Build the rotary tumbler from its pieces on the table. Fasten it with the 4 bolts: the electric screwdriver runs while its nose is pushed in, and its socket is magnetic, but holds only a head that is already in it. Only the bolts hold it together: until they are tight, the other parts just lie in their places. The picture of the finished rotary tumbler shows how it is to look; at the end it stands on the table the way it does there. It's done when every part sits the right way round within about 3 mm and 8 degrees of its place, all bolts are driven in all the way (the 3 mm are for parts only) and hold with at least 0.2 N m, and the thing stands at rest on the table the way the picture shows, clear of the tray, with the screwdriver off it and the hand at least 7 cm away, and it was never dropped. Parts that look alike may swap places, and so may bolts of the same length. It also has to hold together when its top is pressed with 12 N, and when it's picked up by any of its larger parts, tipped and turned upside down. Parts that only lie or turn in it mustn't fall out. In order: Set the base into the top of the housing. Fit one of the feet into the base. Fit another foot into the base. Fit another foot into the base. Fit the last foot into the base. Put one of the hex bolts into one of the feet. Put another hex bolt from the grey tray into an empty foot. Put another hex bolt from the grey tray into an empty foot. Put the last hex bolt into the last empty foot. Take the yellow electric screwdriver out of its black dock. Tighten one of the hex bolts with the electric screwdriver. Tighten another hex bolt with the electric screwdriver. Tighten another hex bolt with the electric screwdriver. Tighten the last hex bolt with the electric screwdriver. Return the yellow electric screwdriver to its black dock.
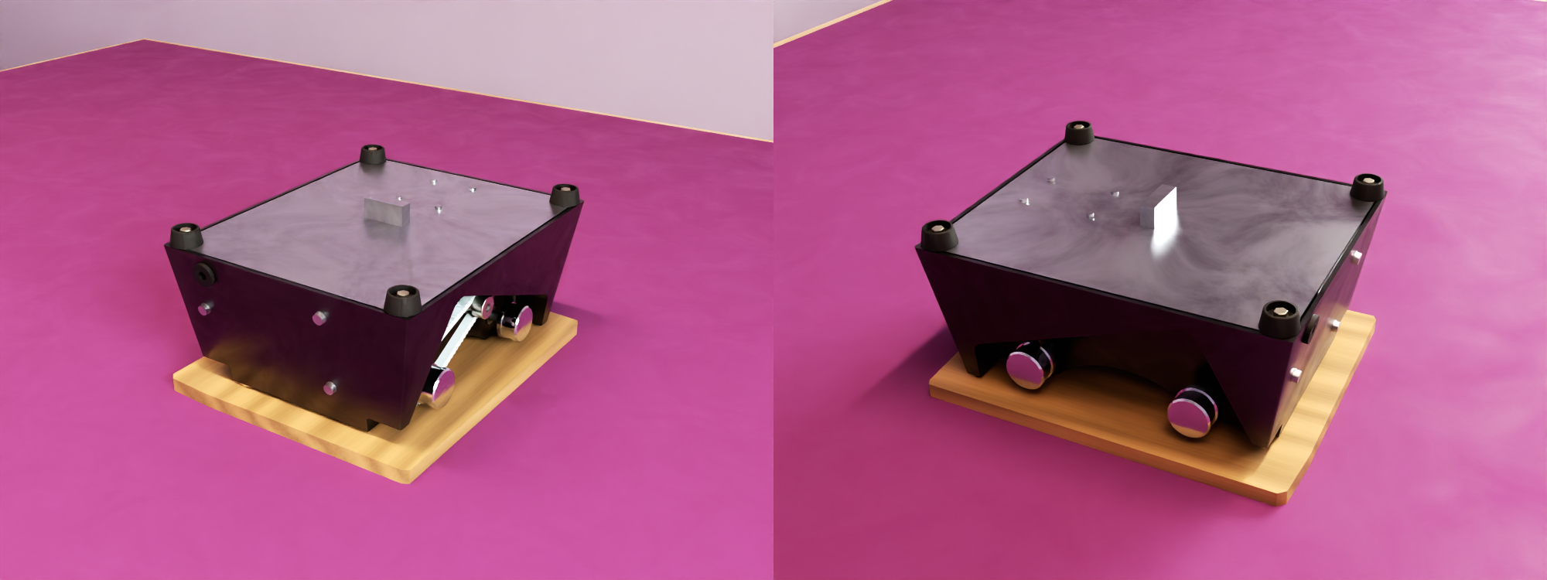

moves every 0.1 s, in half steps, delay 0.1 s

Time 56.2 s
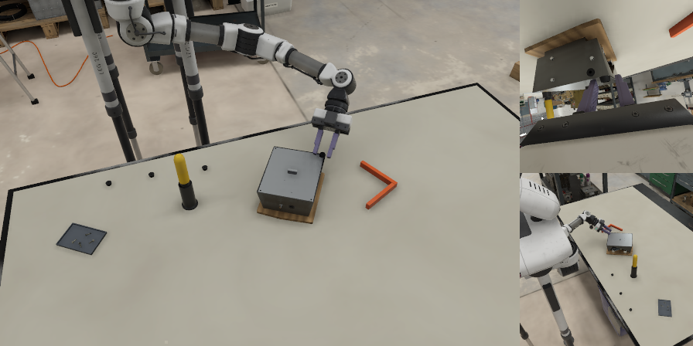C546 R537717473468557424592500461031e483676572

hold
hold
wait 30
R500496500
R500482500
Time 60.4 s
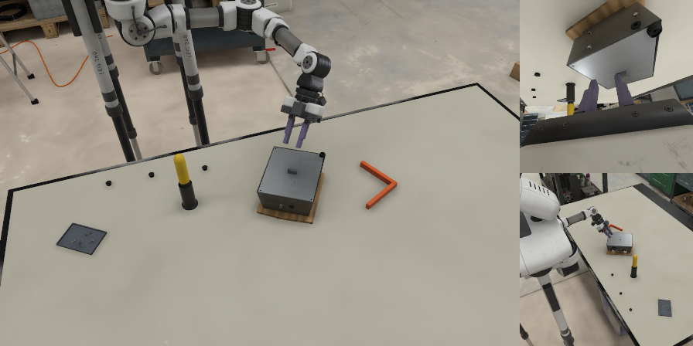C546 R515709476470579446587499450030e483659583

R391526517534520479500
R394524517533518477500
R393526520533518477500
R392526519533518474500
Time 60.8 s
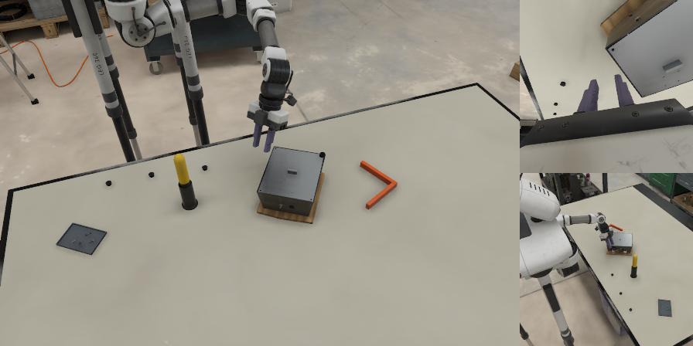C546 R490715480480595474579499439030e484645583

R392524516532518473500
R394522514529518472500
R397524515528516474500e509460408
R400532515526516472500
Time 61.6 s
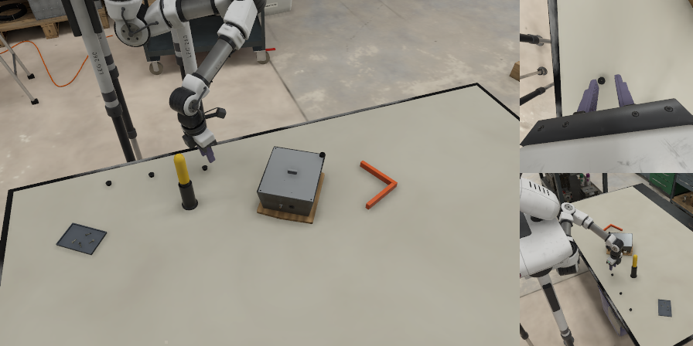C546 R449729486516598512563500422030e486629548

R480546504
R494526502502500499500
hold
hold
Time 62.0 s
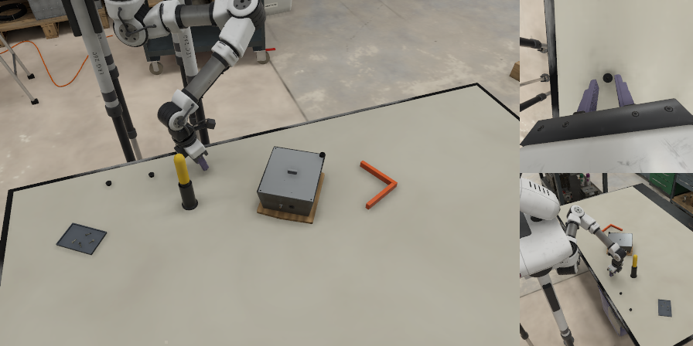C546 R445737487521596516561500421030e485635536

hold
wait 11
R500504500
R502512499
R503518497
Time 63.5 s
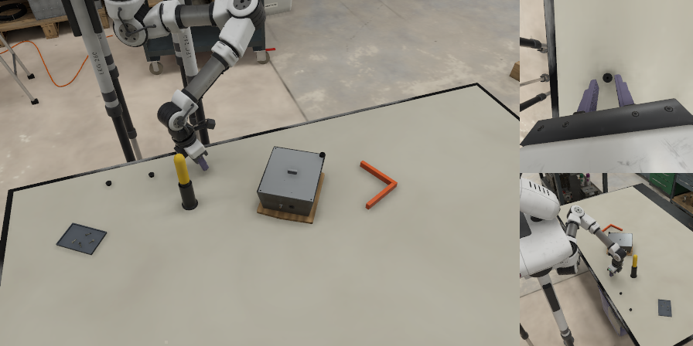C546 R445737487521597516561500421030e485635535

R502518496
R500514497
hold
hold
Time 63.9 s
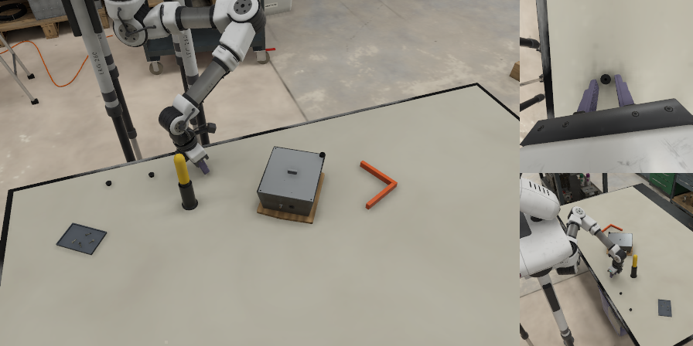C546 R445741486521597516561500421030e486637534

R501498502500500500470
hold
R500500500
hold
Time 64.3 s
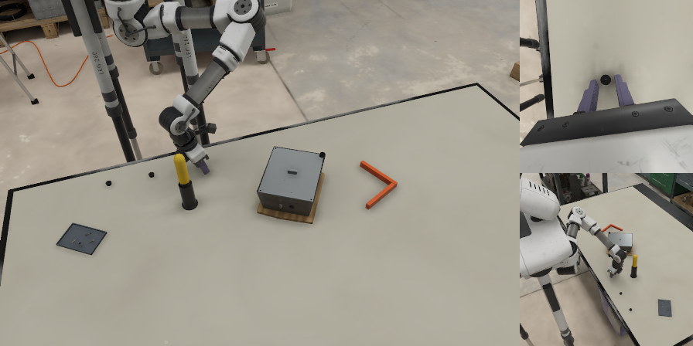C546 R445741486521597516561500421030e486637534

hold
hold
hold
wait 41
R501488502
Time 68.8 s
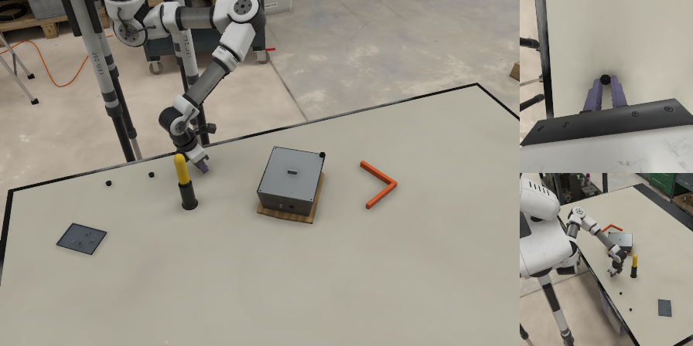C546 R445741486521597516561500421017e486637534

R503470500498500501500
R520450496492494509500
R543440492484484519500e510470604
R569440488475474529500
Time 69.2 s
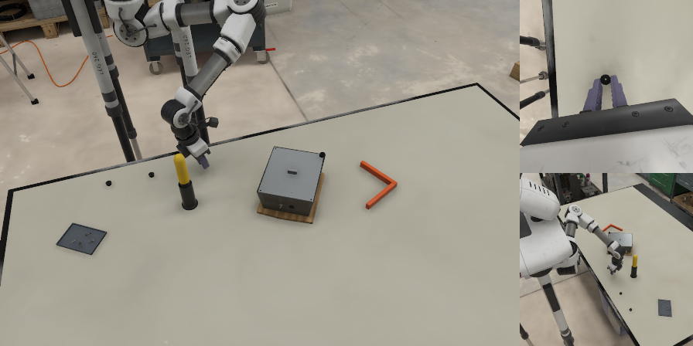C546 R448734486516598513563500422017e486633538

R583448487467470536500
R590456486462468535500
R592460487458466534500
R592462487455464531500
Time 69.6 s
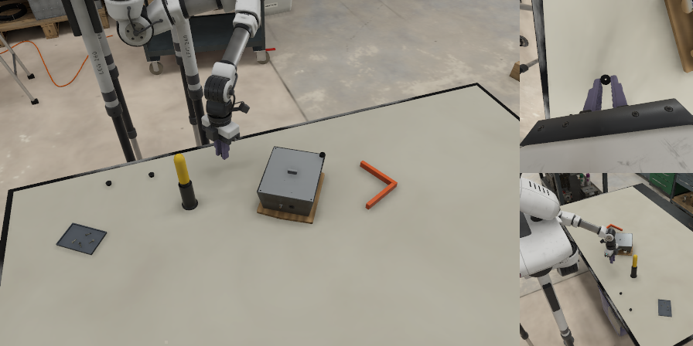C546 R465723483493599491578500437017e486633568

R592462487454464529500
R589464487452466528500
R592466487451466523500
R593468486450466519500
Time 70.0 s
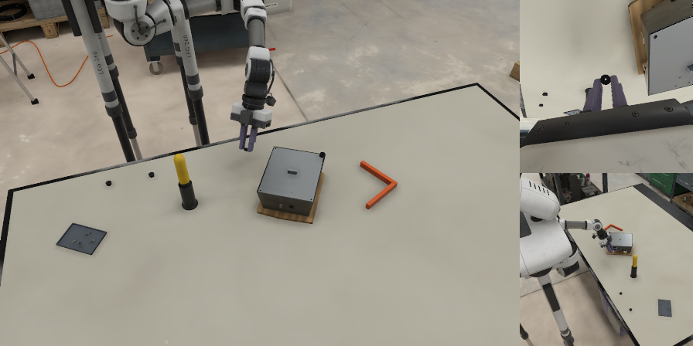C546 R481716481480590461590500456017e480646592

R593470486449466517500
R586484487451468513500
R575504489457472508500
R549520492470480505500
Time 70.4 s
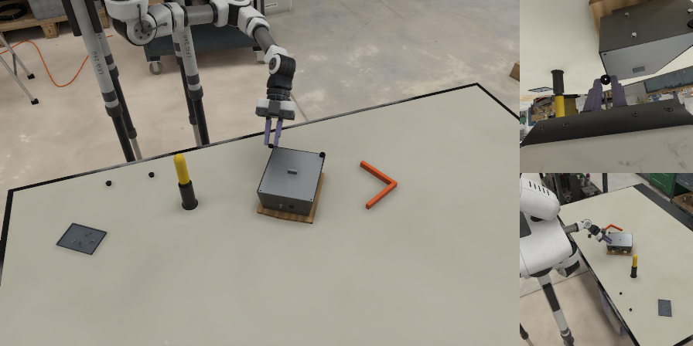C546 R502711478485565425598500480017e473665603

R520528496
R504522499
hold
hold
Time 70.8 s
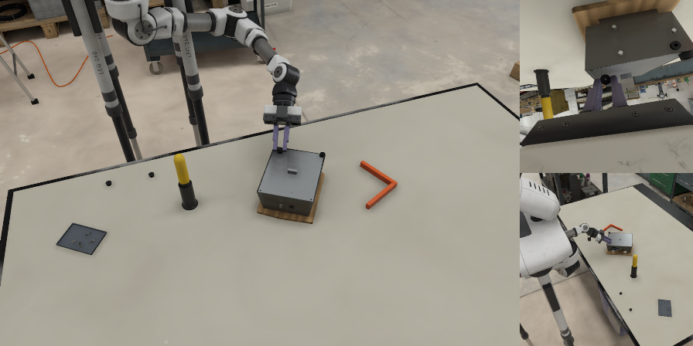C546 R506715477489557419599500487017e469676604

hold
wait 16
R502504499
R502506499500500500515
R502506499500500500513
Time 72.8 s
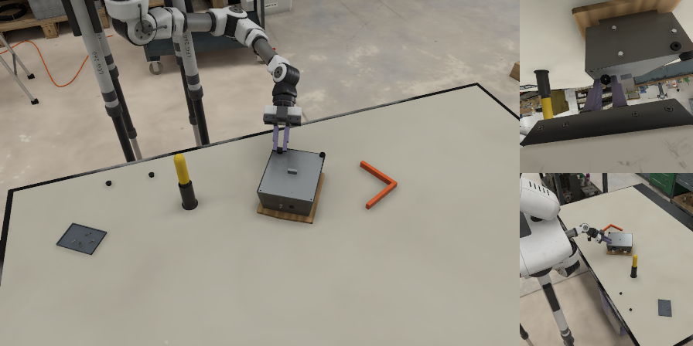C546 R506715477489557419599500486017e469676604

R500502500
hold
hold
hold
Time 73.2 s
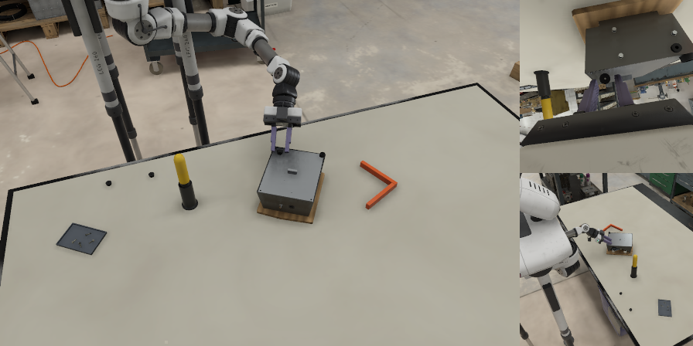C546 R506716477489557419599500486030e469676604

hold
R501496502510500499500
R501494502520500499500
R500496500534500494500
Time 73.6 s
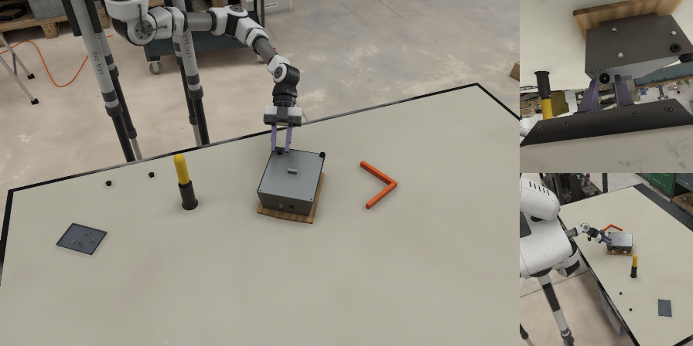C546 R506715477489561421599500487030e470675604

R499500498547500494500
R500500497556500492500
R502502496559500492500e545388411
R502504496560500490500
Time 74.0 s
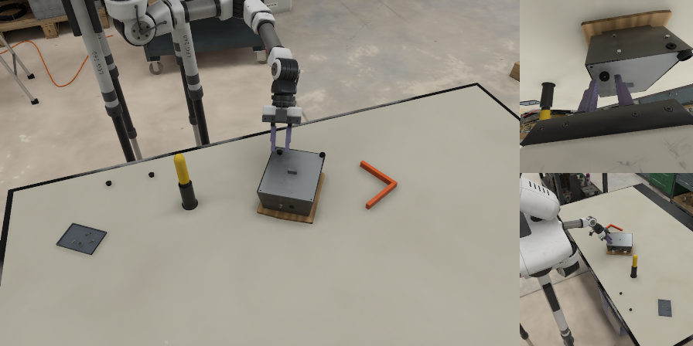C546 R506715477492583445599500486030e479653595

R500504497560500490500
R500502497560500490500
R499506498559500492500
R500506497556500492500
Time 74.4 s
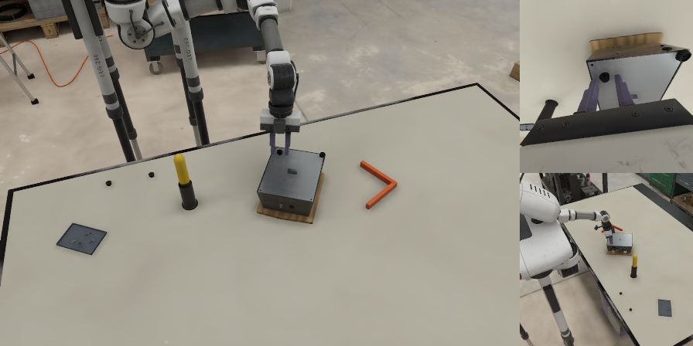C546 R506717476498599484599500486030e485636573

R500506500552500493500
R500504500542500493500
R500504500527500495500
R501504502513500497500
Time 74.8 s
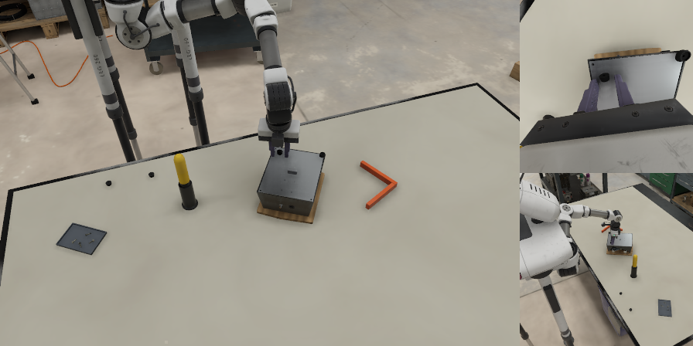C546 R506718476502599517599500487030e486630551

R500502503504500499500
hold
R500500500
hold
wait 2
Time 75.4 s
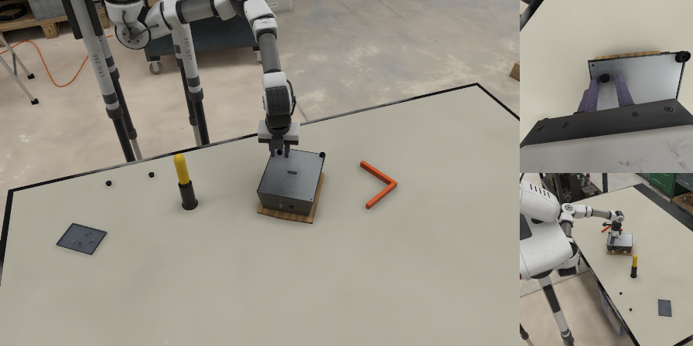C546 R506718476503598520599500487030e486630547

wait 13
R499502498
R499504498500500500470
R499506498
hold
hold
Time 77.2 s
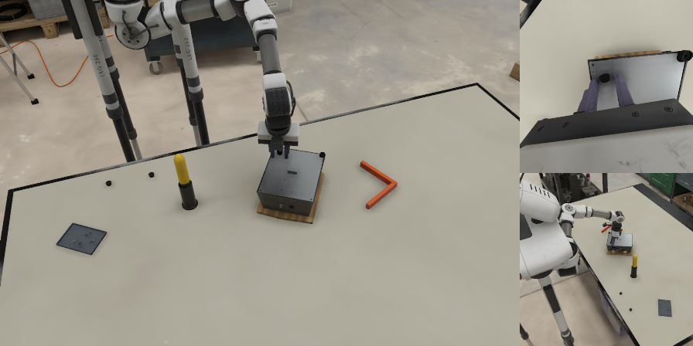C546 R506719476503598520599500487030e486630547

hold
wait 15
R500498500498500501508
R501488502493500501500
R500482503484500503500
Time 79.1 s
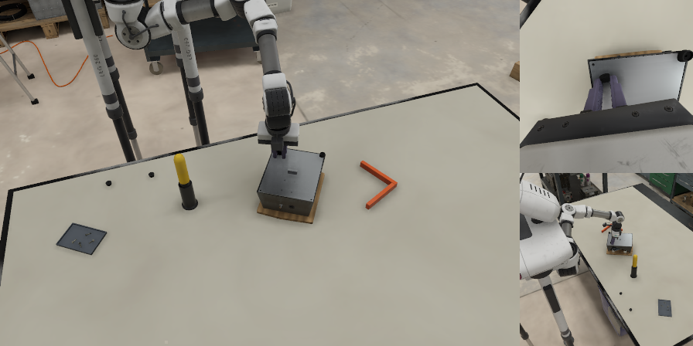C546 R506719476503598520599500487015e486630547

R498484504467500505500
R495490507451500508500
R492494509441500508500
R492494509437500509500
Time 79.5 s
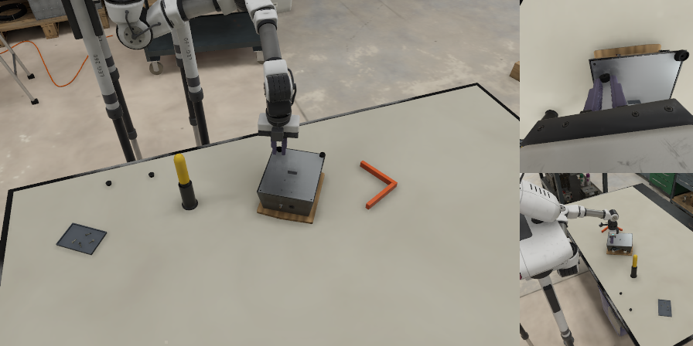C546 R506716477500600500599500486016e486630561

R494496508437500509508
R495496510437500509500
R495496510437500509500
R496496511437500509500
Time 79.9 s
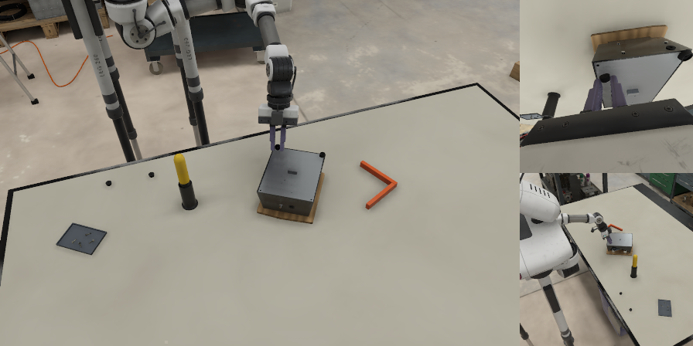C546 R504715479495590458599500486016e481642588

R495498510440500510500
R495502510447500509500
R497508505463500506500
R498514504479500503500
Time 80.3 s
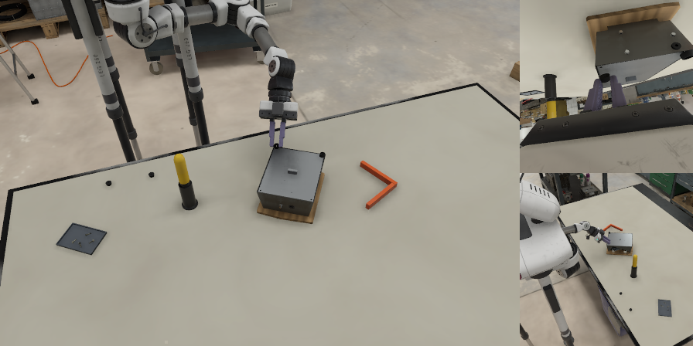C546 R504714481491568427599500487016e470667606

R498514504
R500512506
R500510506
R501510504
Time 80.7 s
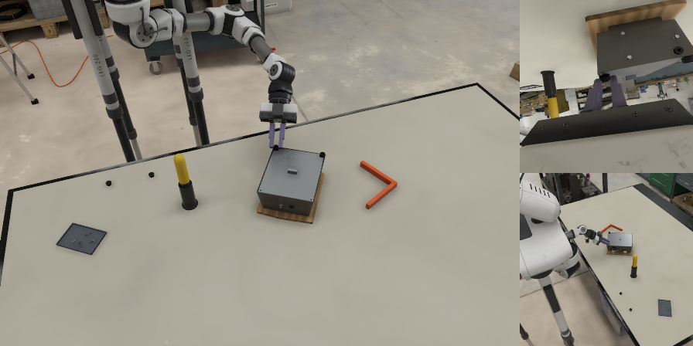C546 R503716482490557419599499487016e466676609

hold
hold
hold
hold
R500504500500500500515
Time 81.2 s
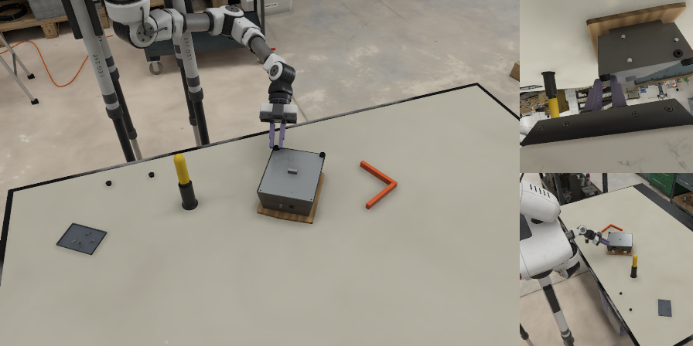C546 R503717482489557418599500487016e466677609

R500504500500500500514
hold
hold
hold
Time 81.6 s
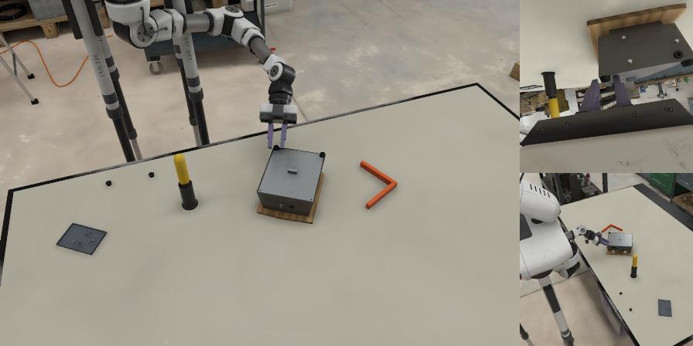C546 R503717482489557418599500487031e465677609

hold
hold
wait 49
R500486500
R494468500503502500500
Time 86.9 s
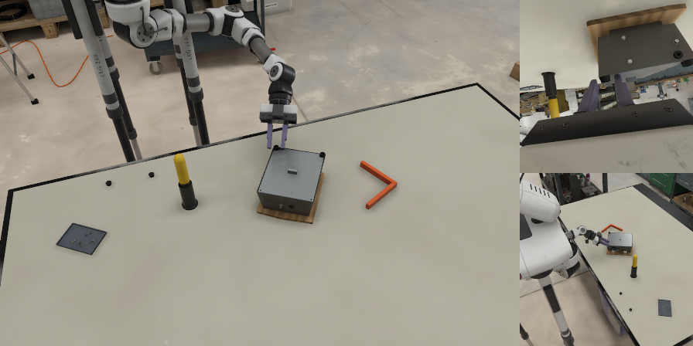C546 R503717482489557418599500487030e465677609

R463462500514506498500
R425468501526512496500
R399488499534514494500
R392510497538516492500
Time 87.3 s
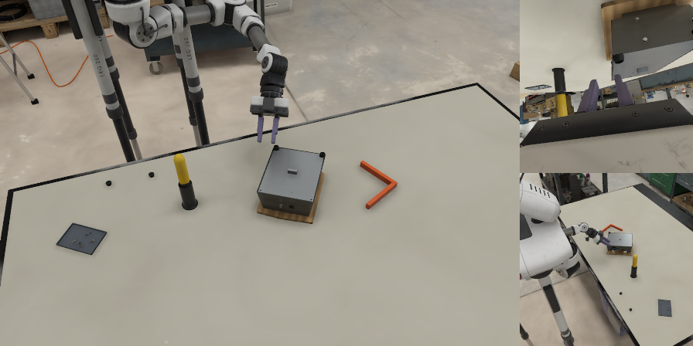C546 R494710482486566426598500482030e468666610

R388524496539518490500
R388526496539518490500
R387526497538518489500e539420422
R387526497536516487500
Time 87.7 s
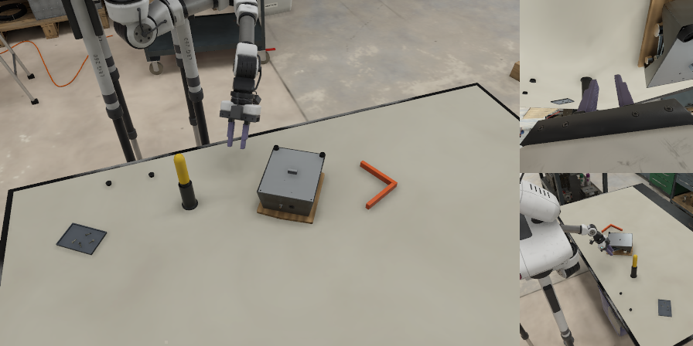C546 R471715481484585449595500470030e475646601

R387524497538516486500
R388524498537516484500
R390524497537518484500
R391522496534516484500
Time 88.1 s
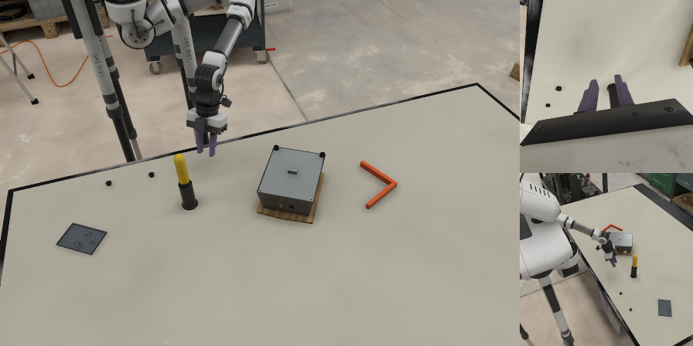C546 R448720481489596474591499459030e483632579

R391522496533516483500
R392524497534516481500
R394528496534516481500
R395528495531516481500
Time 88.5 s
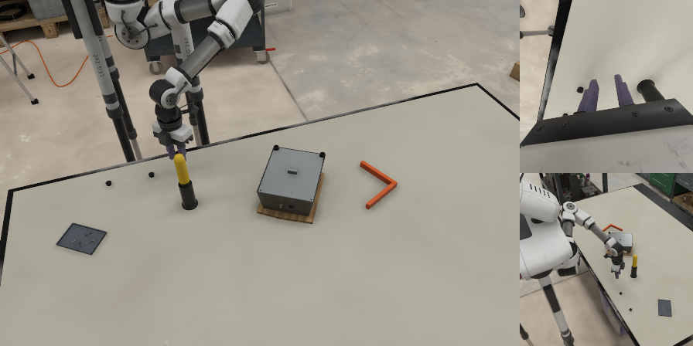C546 R426725480500600499586499449030e485627544

R400534496528516481500
R409540499527514482500
R433542499518510487500
R463538500510506494500
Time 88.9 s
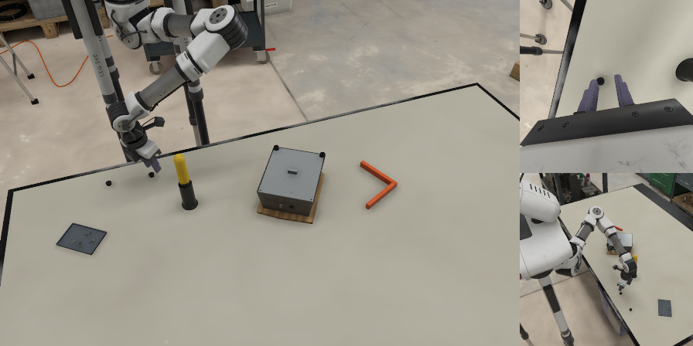C546 R407733479513597518580500440030e473632507

R487524500503502497500
hold
R497500500500500500500
hold
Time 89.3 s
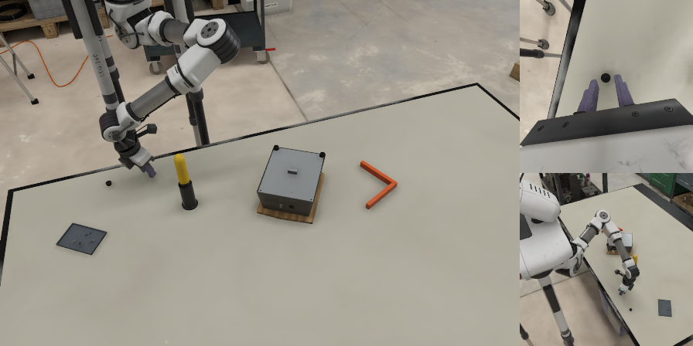C546 R404737480516597520579500439030e468637498

R500500500
hold
hold
hold
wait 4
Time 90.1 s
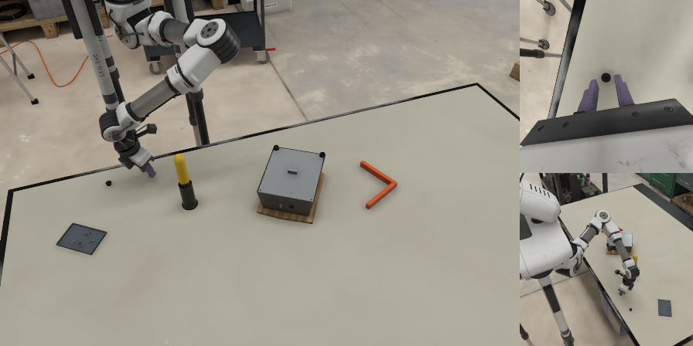C546 R404737480516597520579500439030e468637498

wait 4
R500508500
R500516500
R500520500
R502518499
R502512499
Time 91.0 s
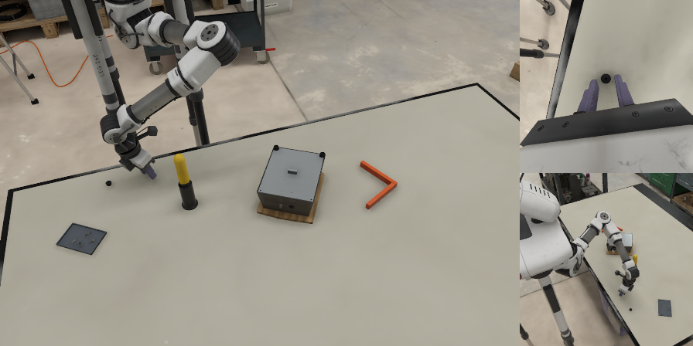C546 R404739480516597520579500439030e468639497

hold
hold
R500500500500500500470
hold
hold
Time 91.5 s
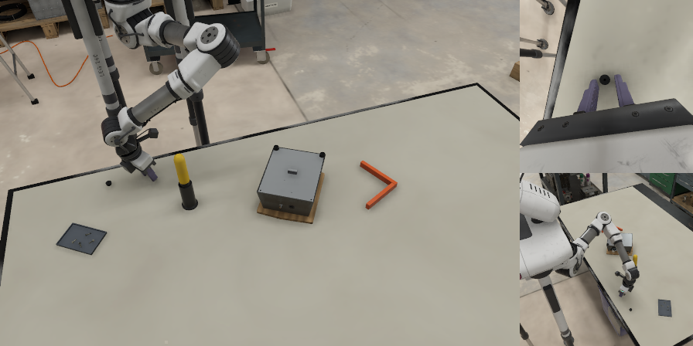C546 R404741479516597520579500439030e468640497

hold
hold
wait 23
R500494503
R501478504
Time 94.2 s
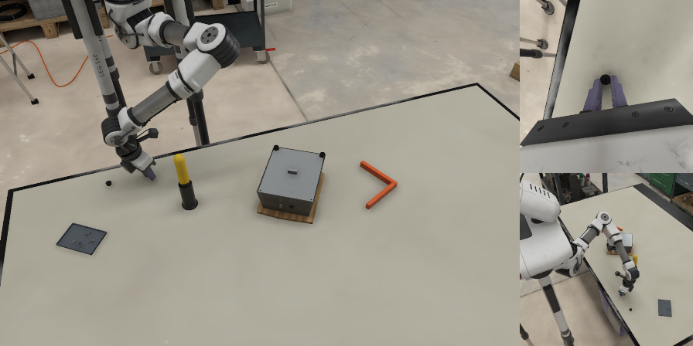C546 R404741479516597520579500439017e468640497

R514460504497498503500
R541444502491496508500
R568442505484492511500e564452621
R591454511477488517500
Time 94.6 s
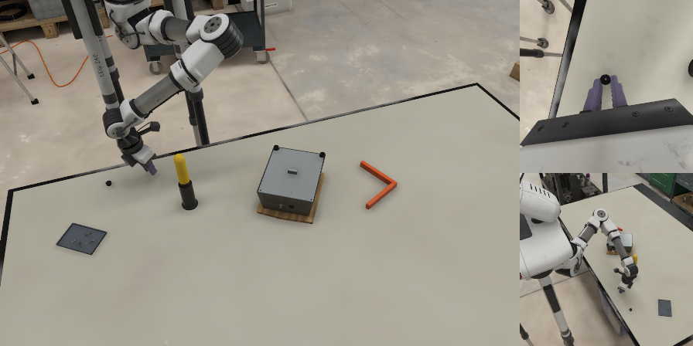C546 R407734480513597518580500440017e471634504

R600470512474486519500
R605476505472484519500
R604476498470484518500
R604476490469484516500
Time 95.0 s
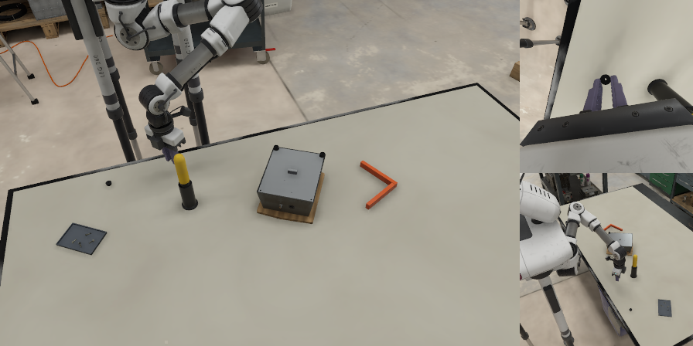C546 R426726482500600501585500448017e484628539

R608476481467484517500
R607476474465484517500
R608474466465484517500
R604472458465484514500
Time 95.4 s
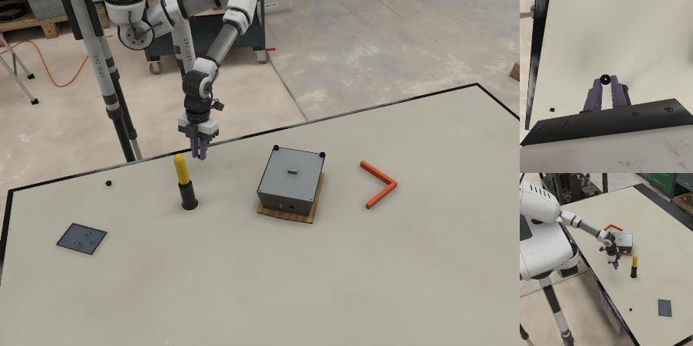C546 R448721478489597478590500457017e484631570

R602472453464484513500
R596474446464482513500
R591474440464482513500
R587474436464484510500
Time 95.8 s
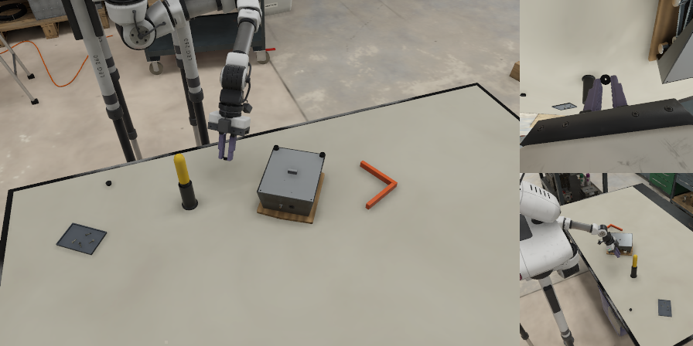C546 R469715469484587453595500468017e482642585

R585474433462484508500
R583476431462484508500
R579488432464484507500
R570510437470486505500
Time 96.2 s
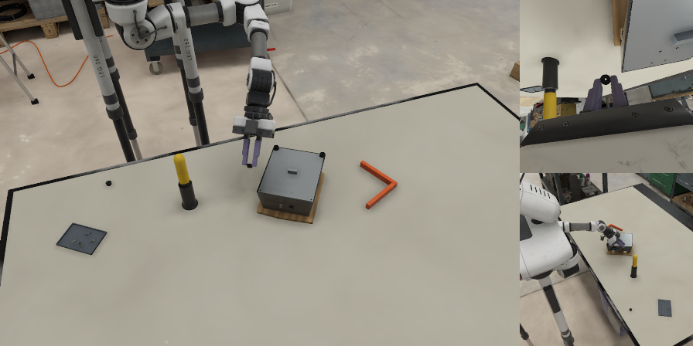C546 R486710456485571431598500479017e483657586

R552528450476490502500
R523532472486494502500
R505524490
hold
